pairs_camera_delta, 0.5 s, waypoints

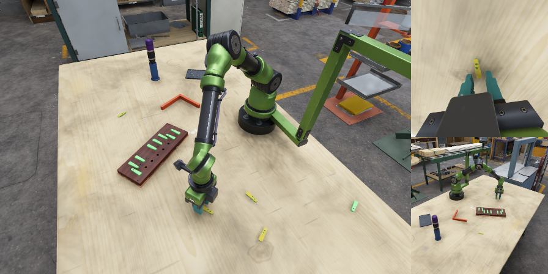R -13 213 701, -1 69 72, -52 61 -60, 28. Camera 1430, 1 -70 -72

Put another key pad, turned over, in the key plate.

position x=+0 y=+2 z=+2 rotation rx=-0.1 ry=+0.3 rz=+0.1 grip=-19
